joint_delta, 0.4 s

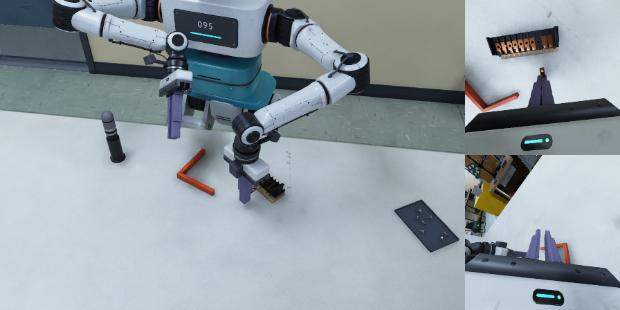R joints 108 19 -103 131 -135 81 -18, 454 22 173, 75 25 -61, -33 -66 -67, 12. L joints 99 45 -110 95 -84 77 -163, 490 244 32, 0 0 -100, 51 86 0, 0. Torso joints 263. Base. Camera 1229 467 961, -67 -24 -70, -33 94 0

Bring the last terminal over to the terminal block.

R500500500500500499500500 L478482497474489482495501 B500500500
